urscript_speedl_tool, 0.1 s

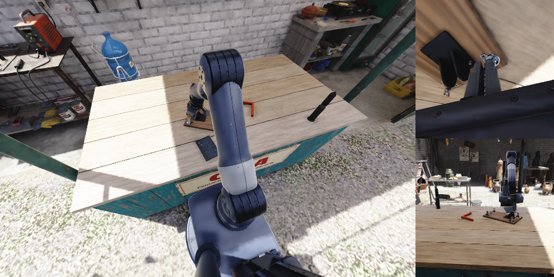R -88 635 594, -19 97 14, -48 3 -88, 5. Base. Camera 1469, 0 82 57, 100 0 0

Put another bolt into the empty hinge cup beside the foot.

speedl(in_tool([-0.007, -0.015, 0.058, -0.05, -0.09, 0.15]), a=5)
rq_move(255)
set_base([0.000, 0.000, 0.00])
